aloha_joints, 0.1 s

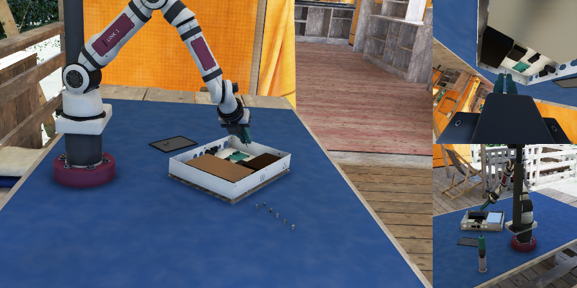R joints 14 37 111 63 49 19, 464 50 118, 40 57 -72, -90 39 -19, 6. Camera 283 -1167 557, 7 93 -35, 100 -5 8
[0.241, 0.637, 1.940, 1.099, 0.849, 0.332, 0.08]

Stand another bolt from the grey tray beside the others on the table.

[0.384, 0.711, 1.916, 1.204, 0.944, 0.218, 0.05]
